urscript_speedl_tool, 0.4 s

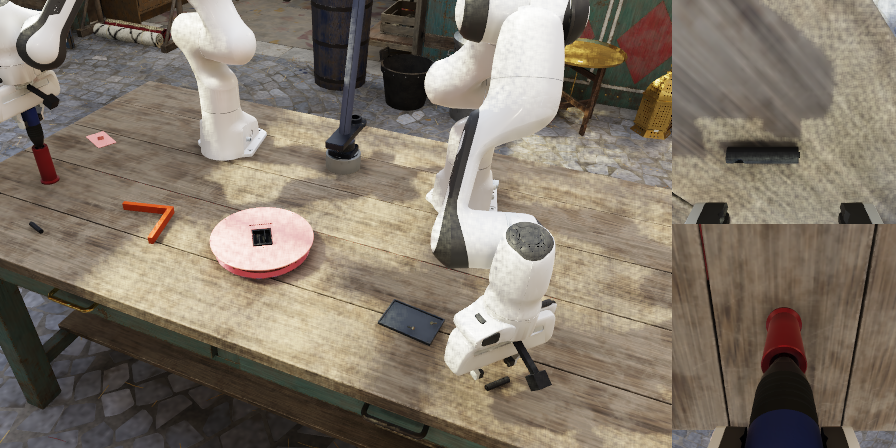R -767 661 1336, 1 100 -1, -39 0 -92, 37. L 291 786 662, 0 100 1, -91 0 -41, 57. Camera 1603, 1 59 81, 100 -2 0

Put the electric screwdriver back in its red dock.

speedl(in_tool([-0.002, 0.001, 0.031, 0.02, 0.00, 0.00]), a=5) # right
rq_move(69) # right
speedl(in_tool([0.000, 0.000, 0.000, 0.00, 0.00, 0.00]), a=5) # left
rq_move(74) # left
